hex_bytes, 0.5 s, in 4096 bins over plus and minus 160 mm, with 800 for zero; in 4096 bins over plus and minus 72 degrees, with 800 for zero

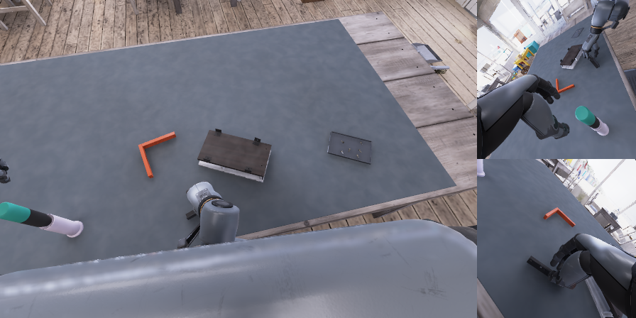R -105 639 172, 0 100 0, -52 0 86, 10, tips 17 34 124, 25 60 124, 6 60 124, -13 40 66. L -506 409 150, 0 100 0, -74 0 -68, 55, tips 17 -11 123, 27 -82 125, 6 -83 124, -16 -83 121. Base. Camera 690, 0 89 46, 100 0 0

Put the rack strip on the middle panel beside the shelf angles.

8157FF843800800800E668008008008008008008008008008008008008008008008008008006BA800800800800800800800800800800800800800800800
